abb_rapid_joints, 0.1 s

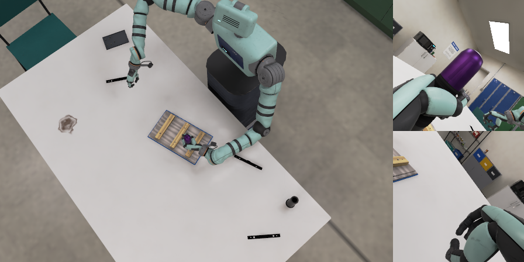R joints 91 80 -101 106 72 -37 60, 549 -297 127, 0 0 -100, 97 25 0, 3, tips 15 28 90, 15 51 92, 6 37 62. L joints 30 27 -7 79 144 -68 19, 535 131 185, -27 -96 11, -96 25 -12, 0, tips 31 -54 86, 16 -28 62, 5 -27 61. Torso joints 221. Base. Camera 830 697 1909, -19 -29 -94, -76 64 -5
T_ROB_R: MoveAbsJ [90.9,80.4,-101.4,106.1,72.1,-37.0,59.8], vmax, fine, tool0;
T_ROB_R: g_MoveTo 2.6;
T_ROB_R: Set_thumb [15.1,28.4,90.2];
T_ROB_R: Set_index [15.4,50.6,91.6];
T_ROB_R: Set_middle [5.6,36.6,61.8];
T_ROB_L: MoveAbsJ [29.7,27.3,-7.0,79.5,143.7,-67.6,19.1], vmax, fine, tool0;
T_ROB_L: g_MoveTo 0.0;
T_ROB_L: Set_thumb [30.6,-53.9,85.9];
T_ROB_L: Set_index [16.2,-28.5,61.8];
T_ROB_L: Set_middle [4.7,-27.3,61.0];
Set_torso [221.0];
Set_base [0.0,0.0,0.0];

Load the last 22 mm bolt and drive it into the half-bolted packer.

T_ROB_R: MoveAbsJ [91.0,80.3,-101.4,106.0,72.3,-37.1,59.6], vmax, fine, tool0;
T_ROB_R: Set_thumb [15.1,29.2,90.3];
T_ROB_R: Set_index [15.4,50.1,91.6];
T_ROB_R: Set_middle [5.6,36.6,61.9];
T_ROB_L: MoveAbsJ [29.6,26.8,-6.9,78.8,144.3,-68.1,18.7], vmax, fine, tool0;
T_ROB_L: Set_thumb [27.9,-63.4,80.1];
T_ROB_L: Set_index [17.5,-38.4,43.8];
T_ROB_L: Set_middle [3.8,-37.3,47.0];
Set_base [0.0,-0.1,0.0];
